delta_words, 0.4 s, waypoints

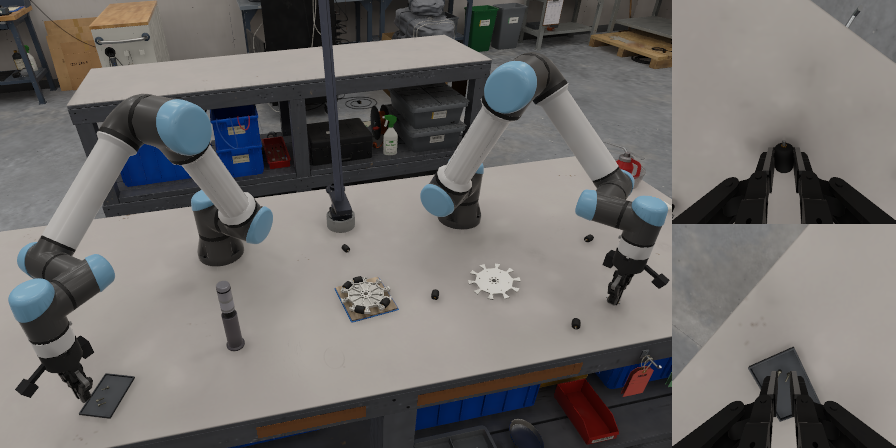R -600 882 676, 0 100 0, -83 1 56, 13. L 739 926 985, -1 100 0, -74 -1 -67, 20. Camera 958, -2 56 83, 100 4 0

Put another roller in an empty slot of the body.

R right 0 L left 19 up 23 away 3 tipleft 1 close 20
